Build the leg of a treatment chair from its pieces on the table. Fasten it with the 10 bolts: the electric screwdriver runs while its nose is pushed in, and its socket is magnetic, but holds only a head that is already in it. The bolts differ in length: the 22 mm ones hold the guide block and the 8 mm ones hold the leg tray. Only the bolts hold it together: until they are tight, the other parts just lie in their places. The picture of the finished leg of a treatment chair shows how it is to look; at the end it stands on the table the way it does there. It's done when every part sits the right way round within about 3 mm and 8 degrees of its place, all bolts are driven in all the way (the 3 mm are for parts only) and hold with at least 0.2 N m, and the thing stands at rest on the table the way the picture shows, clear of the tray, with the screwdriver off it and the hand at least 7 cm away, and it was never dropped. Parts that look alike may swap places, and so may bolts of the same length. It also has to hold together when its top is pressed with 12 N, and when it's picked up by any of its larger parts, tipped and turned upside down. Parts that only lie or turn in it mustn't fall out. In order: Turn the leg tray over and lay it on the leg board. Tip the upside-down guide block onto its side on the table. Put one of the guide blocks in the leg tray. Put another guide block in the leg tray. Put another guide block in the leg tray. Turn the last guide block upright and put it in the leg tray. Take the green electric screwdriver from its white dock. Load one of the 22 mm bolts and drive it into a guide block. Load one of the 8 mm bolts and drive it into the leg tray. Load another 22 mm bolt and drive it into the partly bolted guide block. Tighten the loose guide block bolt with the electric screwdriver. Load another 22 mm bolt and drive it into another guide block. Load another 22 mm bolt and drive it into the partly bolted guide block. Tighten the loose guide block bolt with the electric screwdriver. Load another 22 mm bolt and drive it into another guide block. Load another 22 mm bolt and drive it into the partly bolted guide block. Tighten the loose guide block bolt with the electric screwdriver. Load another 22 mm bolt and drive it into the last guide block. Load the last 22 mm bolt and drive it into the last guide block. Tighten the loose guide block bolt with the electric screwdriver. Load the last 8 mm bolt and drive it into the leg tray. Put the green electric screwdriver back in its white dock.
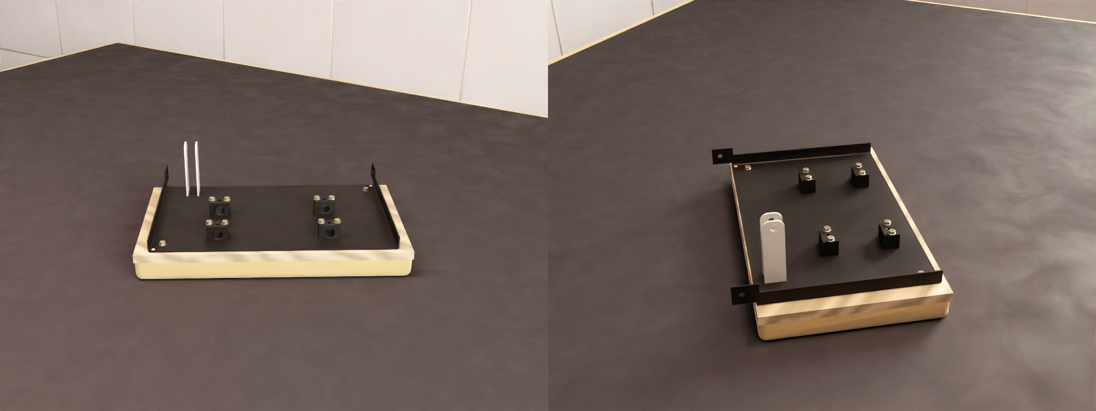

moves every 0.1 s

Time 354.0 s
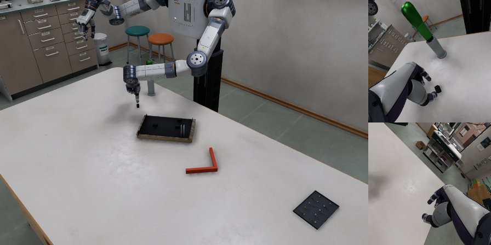C536 R370631621500600499447499415017t515524625i515569626m506544574r490540566l479539559e387628711 L433702581500600500515500401020t515478624i515428625m506456574r490460566l479461560e512643560

hold
hold
hold
hold
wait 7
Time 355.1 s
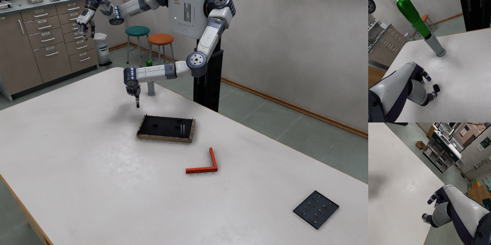C536 R369631621500600499447499415017t515524625i515569626m506544574r490540566l479539559e387628711 L433705580500600500515500401020t515478624i515428625m506456574r490460566l479461560e512643561

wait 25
L500501500
L500504500
L499508500
L499511500
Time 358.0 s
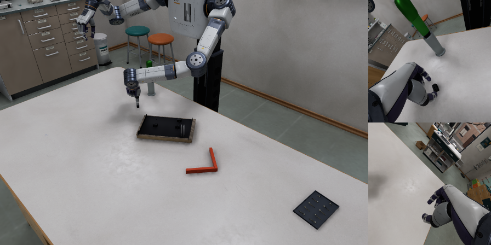C536 R369631621500600499447499415017t515524625i515569626m506544574r490540566l479539559e387628711 L433707580500600500515500401020t515478624i515428625m506456574r490460566l479461560e512644561

L498513501
L499514501
L499512500t500498500i500501500
L499509499t501494499i501505499m500500499r500500499l500499499
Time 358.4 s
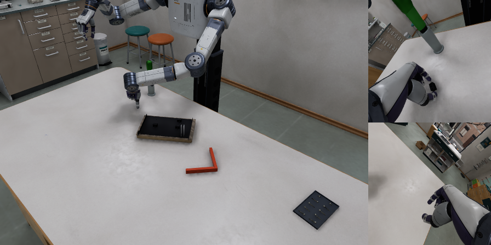C536 R369631621500600499447499415017t515524625i515569626m506544574r490540566l479539559e387628711 L432712580500600500515500401019t515477624i515429625m506456574r490460566l479461560e510645563

L499505500t501489498i501509498m500500497r500500497l501500497
Lt501489498i502510498l501500497
Li501507499m500500497r500500497l501500497
Lt499505502i499495502m500500503r500500502l500500502
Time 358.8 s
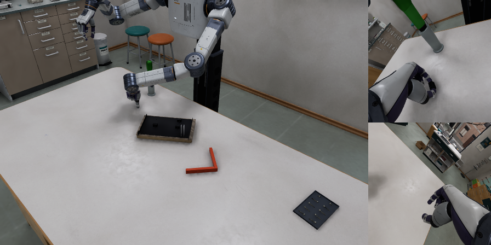C536 R369631621500600499447499415017t515524625i515569626m506544574r490540566l479539559e387628711 L432712581500600500515500401008t516469623i516436624m507456571r490460563l479461556e510646564

Lt499501501i499499501m500500503r500500502
Lt500496499i500503499m499500500r500499500l500499500
Lt501489497i501511497m500500497r500500497l500500497
Lr500500497l501500497
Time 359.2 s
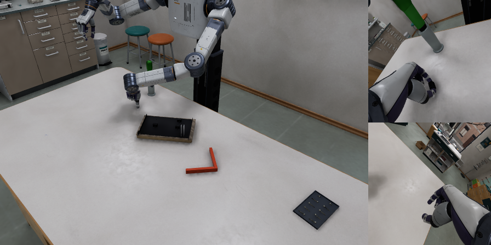C536 R369631621500600499447499415017t515524625i515569626m506544574r490540566l479539559e387628711 L432712580500600500515500401007t515468623i516436624m506456571r490459563l479461556e510646564

Lm500500497r500500497l500500498
Li501507499m500500497r500500497l501499498
Lm500500497l500500498
Lm500500497r500500497l500499498
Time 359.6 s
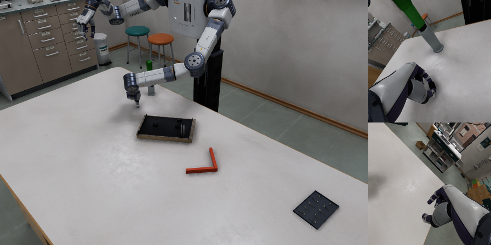C536 R369631621500600499447499415017t515524625i515569626m506544574r490540566l479539559e387628711 L432712580500600500515500401007t515468623i516436625m507456568r490460560l479460554e510646564

Lt500491498i501509498m500500497l500500498
Lm500500497r500499497l500499498
Lm500500497
Lm500499498l500499499
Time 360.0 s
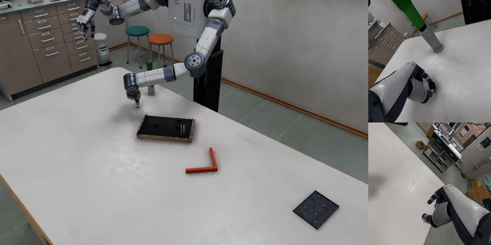C536 R369631621500600499447499415017t515524625i515569626m506544574r490540566l479539559e387628711 L432712580500600500515500401007t515468624i515437625m507456564r490459557l479459552e510646564

Lr499499499l500499499
Lm500499499
Lr499499499
Lr500498499
hold
L500498500i502510497
L499495500
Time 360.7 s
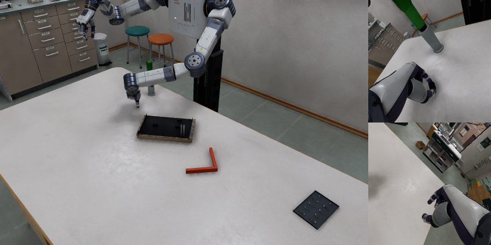C536 R369631621500600499447499415017t515524625i515569626m506544574r490540566l479539559e387628711 L432712581500600500515500401007t515468624i516437625m507455563r490457556l478458551e510646564

L499489499
L500482500i501509497
L500473500
L500467500
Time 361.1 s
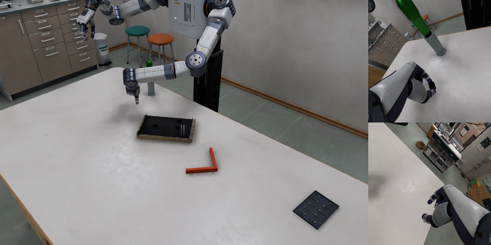C536 R369631621500600499447499415017t515524625i515569626m506544574r490540566l479539559e387628711 L432704580500600500515500401007t515468624i516437625m507455563r490457556l478458551e511644562

L500468500t501490498
L500474500
L500483500
hold
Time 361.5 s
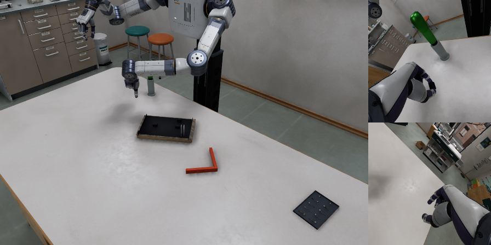C536 R369631621500600499447499415017t515524625i515569626m506544574r490540566l479539559e387628711 L432695580500600500515500401007t515468624i516437625m507455563r490457556l478458551e512641559

hold
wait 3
Lt502490497i501509498
hold
hold
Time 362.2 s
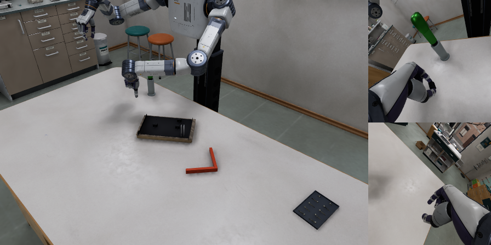C536 R369631621500600499447499415017t515524625i515569626m506544574r490540566l479539559e387628711 L432695580500600500515500401007t515468624i515436625m507455563r490457556l478458551e512641558

Lt501491497
hold
hold
hold
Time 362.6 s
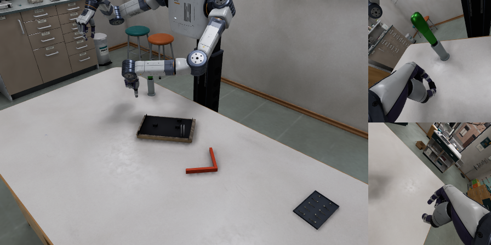C536 R369631621500600499447499415017t515524625i515569626m506544574r490540566l479539559e387628711 L432695580500600500515500401007t516467624i515436625m507455562r490457556l478458551e512641558

hold
Lt500491498i502510497
hold
hold
hold
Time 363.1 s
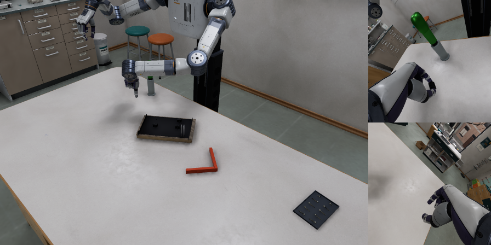C536 R369631621500600499447499415017t515524625i515569626m506544574r490540566l479539559e387628711 L432695580500600500515500401007t515468624i516437625m507455562r490457556l478458551e512641558

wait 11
Lt501490497
hold
hold
hold
hold
hold
L502499498500499500500
L506498493500494500500
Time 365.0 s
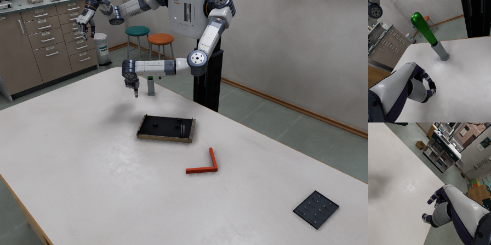C536 R369631621500600499447499415017t515524625i515569626m506544574r490540566l479539559e387628711 L432695580500600500516500401007t515468624i516437625m507455562r490457556l478458551e512641558

L511497485500487499500
L518495476500479499500
L523493470501473500500e546500483
L526493467501470500500
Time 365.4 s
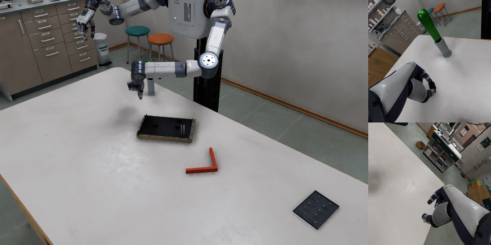C536 R369631621500600499447499415017t515524625i515569626m506544574r490540566l479539559e387628711 L438693572501600500539500408007t515468624i516437625m507455562r490457556l478458551e524641554

L527493466501469500500t502491497
L527493466501469500500
L527493466501469500500
L526493466501469499500
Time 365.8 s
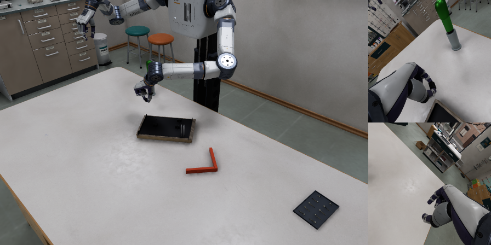C536 R369631621500600499447499415017t515524625i515569626m506544574r490540566l479539559e387628711 L450690557500600502577501436007t516468624i516437625m507455562r490457556l478458551e544641549

L526493466501469499500t500491497
L526493466500470499500
L526494467500471500500
L523497471500474500500e532489499
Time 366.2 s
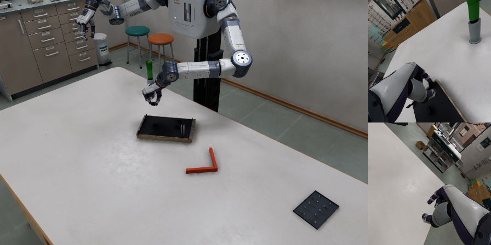C536 R369631621500600499447499415017t515524625i515569626m506544574r490540566l479539559e387628711 L459688546500600503594500467007t515468624i516437625m507455562r490457556l478458551e560637549

L518504477501478500500
L511515486500486499500
L505524493500493499500
L501529498
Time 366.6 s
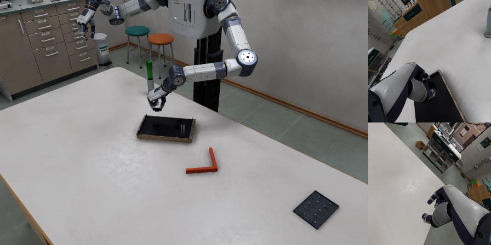C536 R369631621500600499447499415017t515524625i515569626m506544574r490540566l479539559e387628711 L464692539500600503599500488007t515468624i516437625m507455562r490457556l478458551e567637549

L501528500
L501523501
L500516500
L500509500
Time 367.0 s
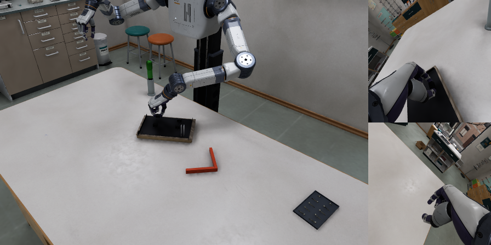C536 R369631621500600499447499415017t515524625i515569626m506544574r490540566l479539559e387628711 L464702539501600503599500489007t515468624i516437625m507455562r490457556l478458551e566640551

hold
hold
Lt501491498
hold
L500500500
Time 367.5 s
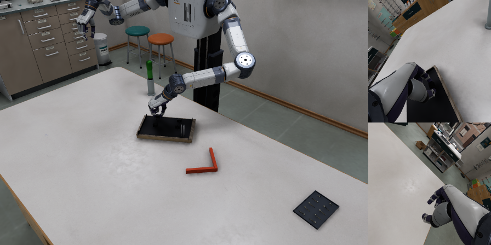C536 R369631621500600499447499415017t515524625i515569626m506544574r490540566l479539559e387628711 L464702539501600503599500488007t515468624i516437625m507455562r490457556l478458551e566640552

hold
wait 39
L500501500
L500503499
L501505498
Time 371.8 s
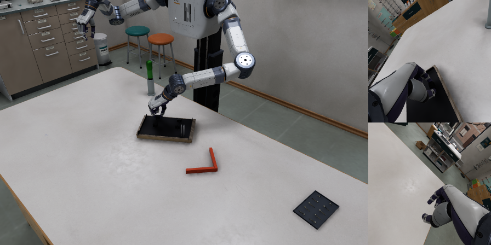C536 R369631621500600499447499415017t515524625i515569626m506544574r490540566l479539559e387628711 L464703539501600503599500488007t515468624i516437625m507455562r490457556l478458551e565641552

L501506497t502491497
L501505498
L500504499
L500503500
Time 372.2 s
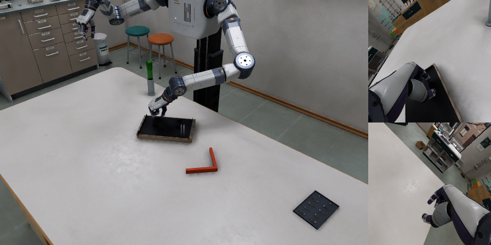C536 R369631621500600499447499415017t515524625i515569626m506544574r490540566l479539559e387628711 L464704538501600503599500488007t516468624i516437625m507455562r490457556l478458551e565641552

L500503500
Lt500491498
hold
L500501500
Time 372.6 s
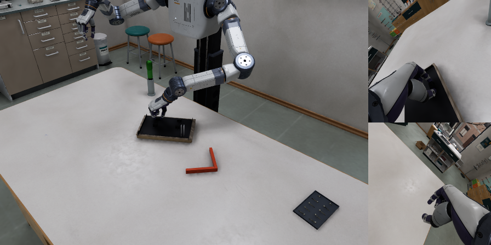C536 R369631621500600499447499415017t515524625i515569626m506544574r490540566l479539559e387628711 L464705538501600503599500488007t516468624i516437625m507455562r490457556l478458551e565641552

hold
hold
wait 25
Lt500490497
hold
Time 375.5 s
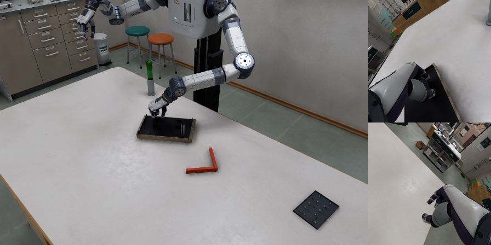C536 R369631621500600499447499415017t515524625i515569626m506544574r490540566l479539559e387628711 L464705538501600503599500488007t516468624i516437625m507455562r490457556l478458551e565641552

hold
hold
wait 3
L501500500
L502499500
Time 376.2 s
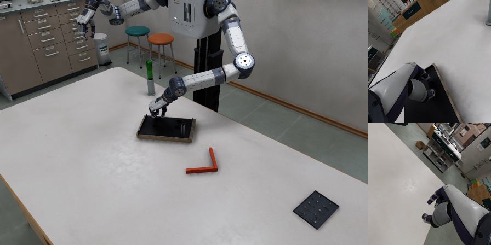C536 R369631621500600499447499415017t515524625i515569626m506544574r490540566l479539559e387628711 L464705538501600503599500488007t515468624i516437625m507455562r490457556l478458551e565641552

L502500500
L501501500
hold
hold
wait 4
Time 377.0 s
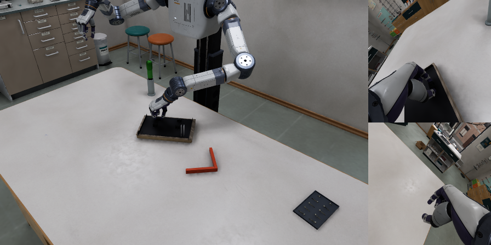C536 R369631621500600499447499415017t515524625i515569626m506544574r490540566l479539559e387628711 L465705538501600503599500488007t515468624i516437625m507455562r490457556l478458551e566641552

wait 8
Lt501491497
hold
hold
hold
hold
hold
hold
Lt502491498
hold
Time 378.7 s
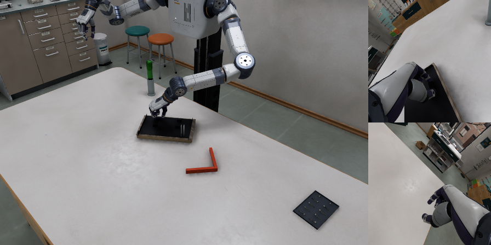C536 R369631621500600499447499415017t515524625i515569626m506544574r490540566l479539559e387628711 L465705538501600503599500488007t515468624i516437625m507455562r490457556l478458551e566641552

hold
hold
Lt501490497
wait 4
Lt500493498i500507498
Lt500498499i500502499
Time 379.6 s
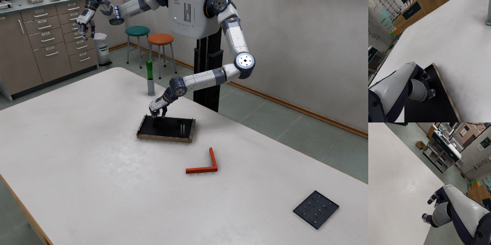C536 R369631621500600499447499415017t515524625i515569626m506544574r490540566l479539559e387628711 L465705538501600503599500488007t516468624i516437625m507455562r490457556l478458551e566641552

Lt500501500i500499500
Lt500503500i500497500
Lt500504500i500496500
hold
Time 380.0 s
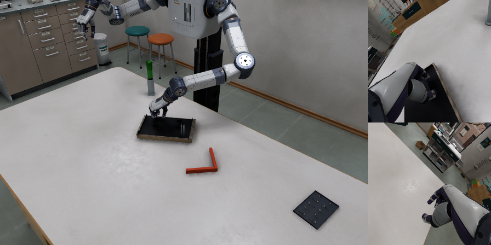C536 R369631621500600499447499415017t515524625i515569626m506544574r490540566l479539559e387628711 L465705538501600503599500488011t516471624i515434625m507455562r490457556l478458551e566641552

hold
hold
Li501499500
Li501499501
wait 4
Li499499500
L500501500
hold
Li500499499
hold
hold
Li500501500
hold
hold
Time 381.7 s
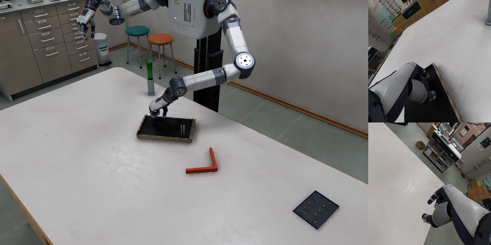C536 R369631621500600499447499415017t515524625i515569626m506544574r490540566l479539559e387628711 L465705538501600503599500488014t516473624i516433624m507455562r490457556l478458551e565641552

hold
hold
hold
hold
Lt501500500
hold
hold
Lt500499500
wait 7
Lt500500501
hold
hold
hold
hold
Lt500500499
hold
Lt500501499
hold
hold
hold
Li500501501
hold
hold
hold
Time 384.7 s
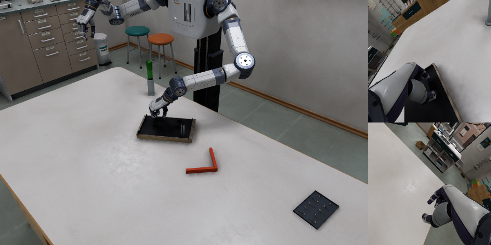C536 R369631621500600499447499415017t515524625i515569626m506544574r490540566l479539559e387628711 L465705538500600503599500488014t516473624i516433625m507455562r490457556l478458551e565641552

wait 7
Li500499499
hold
hold
hold
hold
hold
Lt500499501
Li501501501
hold
Li500501500
hold
hold
Lt500500499
hold
hold
hold
hold
hold
Li500499501
hold
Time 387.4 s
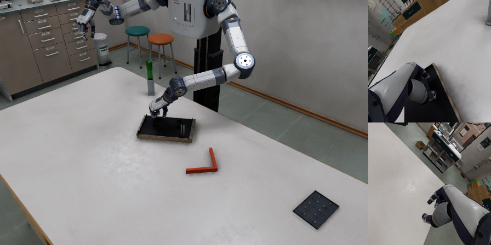C536 R369631621500600499447499415017t515524625i515569626m506544574r490540566l479539559e387628711 L465705538501600503599500488013t516473624i516434625m507455562r490457556l478458551e565641552

hold
Li500498500
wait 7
Li499498501
hold
hold
hold
Li500498500
hold
hold
hold
hold
hold
hold
Li500499500
hold
hold
hold
Lt499501501i499498501m500501512r500503510l501503509
Lt499497500i500503500m500501511r500503509l501502508
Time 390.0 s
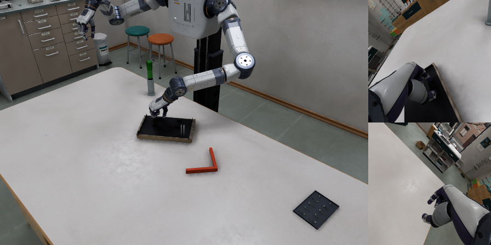C536 R369631621500600499447499415017t515524625i515569626m506544574r490540566l479539559e387628711 L465705538501600503599500488014t516473624i516433625m507456565r490458557l479459552e566641552

Lt500494499i501506499m500501505r500502505l500501504
Lt500489498i501509498m500500497r500500497l500500498
Lt501490498i501509498m500500497r500500497l501500497
Lm500500497r500500497l501499498
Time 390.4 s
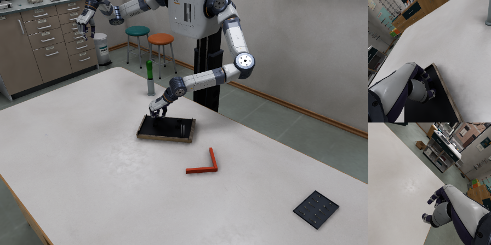C536 R369631621500600499447499415017t515524625i515569626m506544574r490540566l479539559e387628711 L465705538501600503599500488007t515468624i516437625m507457569r490460561l479461556e565641552

Li501509498m500500497r500499497l501499498
Lt501491498l500500498
Li501510497m500500497r500499497l500500498
Lm500500497l500500498
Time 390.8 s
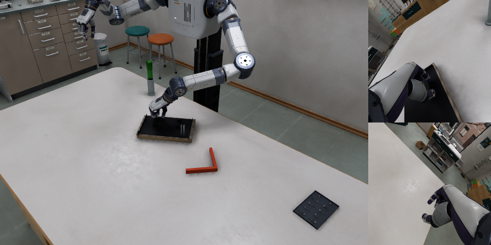C536 R369631621500600499447499415017t515524625i515569626m506544574r490540566l479539559e387628711 L465705538500600503599500488007t515468624i516437625m507457566r490459558l479460553e565641552

Lt501490497r500499498
Lm500499498l500499499
hold
Lr499499499
Ll500499499
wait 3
Lt500490497
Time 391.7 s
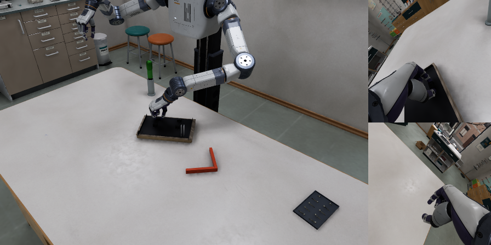C536 R369631621500600499447499415017t515524625i515569626m506544574r490540566l479539559e387628711 L465705538501600503599500488007t515468624i516437625m507455563r490457556l478458551e565641552

hold
hold
L498500500
L497500500
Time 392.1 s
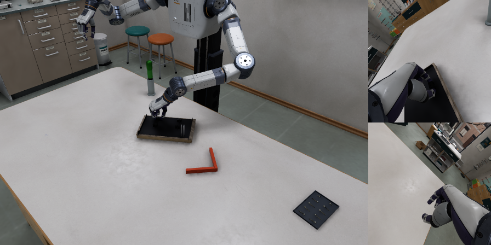C536 R369631621500600499447499415017t515524625i515569626m506544574r490540566l479539559e387628711 L465705538501600503599500488007t515468624i516437625m507455563r490457556l478458551e565641552

hold
Lt501490497
hold
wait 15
Lt502490497
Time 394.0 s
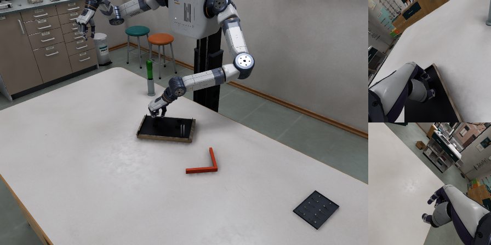C536 R369631621500600499447499415017t515524625i515569626m506544574r490540566l479539559e387628711 L464705538501600503599500488007t515468624i516437625m507455563r490457556l478458551e565642552

hold
hold
hold
hold
Lt501494499i501506499
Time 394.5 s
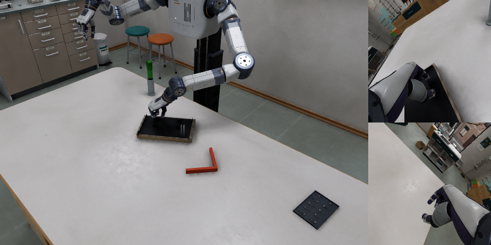C536 R369631621500600499447499415017t515524625i515569626m506544574r490540566l479539559e387628711 L464705538501600503599500488007t516468624i516437625m507455563r490457556l478458551e565642552

Lt500499500i500501500
Lt500502500i500498500
Lt500504500i500496500
hold
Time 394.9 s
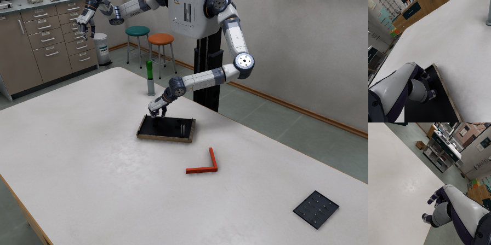C536 R369631621500600499447499415017t515524625i515569626m506544574r490540566l479539559e387628711 L464705538501600503599500488010t516471624i515435625m507456563r490457556l478458551e565642552

hold
Li500498500
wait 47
Rt503501500i500500499
Rt523509499i501504497m500502506r500500503
Rt544530488i503507490m499510519r499503510l499500504
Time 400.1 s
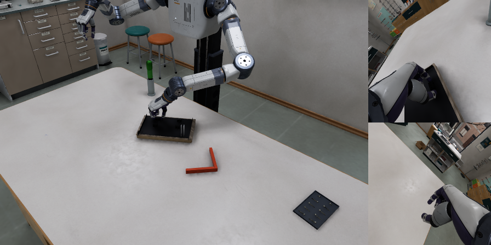C536 R369631621500600499447499415017t517524625i516569625m506544574r490540566l479539559e387628711 L464705538501600503599500488014t516473624i516432625m507456563r490457556l478458551e565642552

Rt549549472i506508484m499525530r498516529l495507518
Rt527561458i505508486m499535528r497531533l493519527
Rt508545466i504507492m500529518r498530526l493528525
Rt496527477i502505495r499520512l494520514
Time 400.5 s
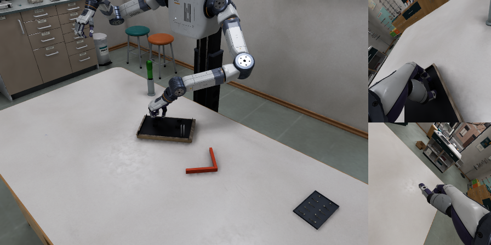C536 R369631621500600499447499415000t569586588i522579608m505576609r487566601l474555586e387628711 L464705538501600503599500488014t516473624i516432625m507456563r490457556l478458551e565642552

Rt497510491i501502497m500508502r499513505l495510505
Rt497504498l497505502
Rt498501501r500505501
hold
